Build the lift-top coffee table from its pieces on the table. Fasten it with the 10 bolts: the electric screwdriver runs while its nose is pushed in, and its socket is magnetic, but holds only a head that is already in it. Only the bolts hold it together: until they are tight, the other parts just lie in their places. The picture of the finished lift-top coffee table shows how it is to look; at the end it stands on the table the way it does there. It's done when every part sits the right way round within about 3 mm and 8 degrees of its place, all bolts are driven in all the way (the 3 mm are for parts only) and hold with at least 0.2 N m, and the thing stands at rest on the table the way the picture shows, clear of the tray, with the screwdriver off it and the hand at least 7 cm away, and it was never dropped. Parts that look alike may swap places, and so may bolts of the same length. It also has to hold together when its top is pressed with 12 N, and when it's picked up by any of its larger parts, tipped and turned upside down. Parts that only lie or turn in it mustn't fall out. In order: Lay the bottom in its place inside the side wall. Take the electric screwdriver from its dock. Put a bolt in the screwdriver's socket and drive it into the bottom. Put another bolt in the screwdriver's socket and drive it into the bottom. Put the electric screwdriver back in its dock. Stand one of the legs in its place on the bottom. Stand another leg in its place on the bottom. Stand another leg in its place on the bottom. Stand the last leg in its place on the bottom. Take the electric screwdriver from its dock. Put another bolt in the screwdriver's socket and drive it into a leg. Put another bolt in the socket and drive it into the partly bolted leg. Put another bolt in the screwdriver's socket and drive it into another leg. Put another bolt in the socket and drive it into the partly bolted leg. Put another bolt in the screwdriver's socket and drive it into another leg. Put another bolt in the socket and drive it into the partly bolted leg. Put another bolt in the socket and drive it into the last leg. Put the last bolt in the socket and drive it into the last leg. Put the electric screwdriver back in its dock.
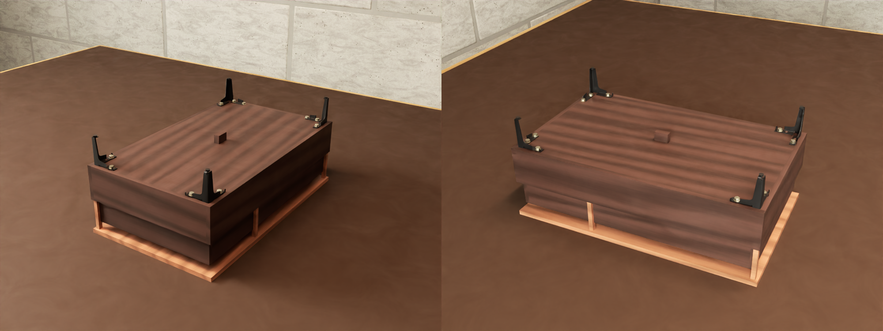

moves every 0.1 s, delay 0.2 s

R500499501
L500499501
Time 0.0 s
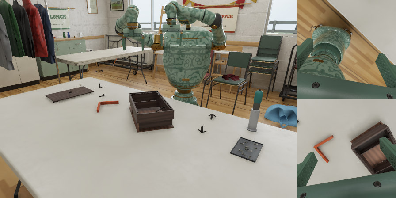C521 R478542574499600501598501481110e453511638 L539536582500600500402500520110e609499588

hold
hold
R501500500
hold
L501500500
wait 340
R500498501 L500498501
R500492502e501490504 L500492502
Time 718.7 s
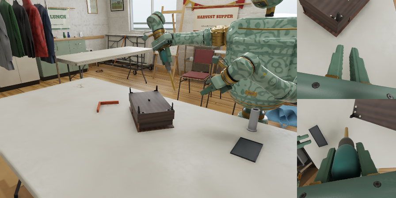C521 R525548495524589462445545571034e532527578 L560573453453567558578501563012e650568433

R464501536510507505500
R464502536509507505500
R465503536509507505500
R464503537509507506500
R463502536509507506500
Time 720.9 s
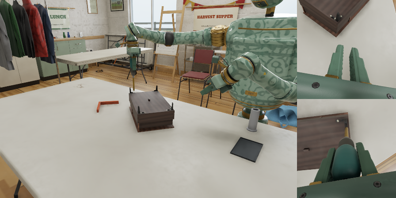C521 R479566542499600499467501594034e535526585 L560573453453567558578501563012e650568433

hold
hold
hold
hold
hold
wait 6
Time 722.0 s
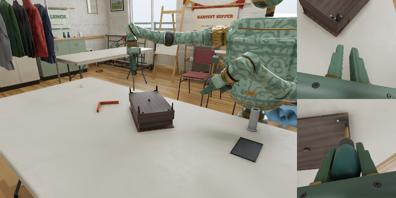C521 R479566542499600499467501594034e535526585 L560573453453567558578501563012e650568433

hold
hold
hold
hold
hold
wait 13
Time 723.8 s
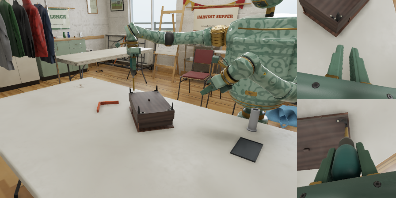C521 R479566542499600499467501594034e535526585 L560573453453567558578501563012e650568433

hold
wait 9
R501499500
R501501500
R501502499
R500501499
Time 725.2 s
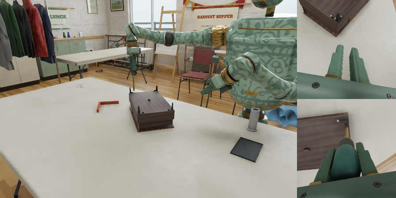C521 R479566542499600499467501594034e535526585 L560573453453567558578501563012e650568433

hold
R501498499
hold
hold
R501498501
